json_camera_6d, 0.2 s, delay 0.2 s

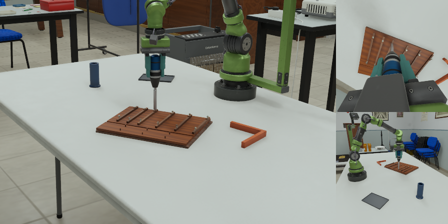R -44 -134 1699, -1 95 32, 99 -5 15, 38. Camera 598, 2 -94 -33
{"arm": {"position": [-0.044, -0.134, 1.699], "rotation": [-0.160, -0.320, 0.934, 0.987, -0.045, 0.154], "gripper": 0.038}}

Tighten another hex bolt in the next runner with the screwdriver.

{"arm": {"position": [-0.044, -0.130, 1.702], "rotation": [-0.160, -0.328, 0.931, 0.987, -0.041, 0.155], "gripper": 0.000}}
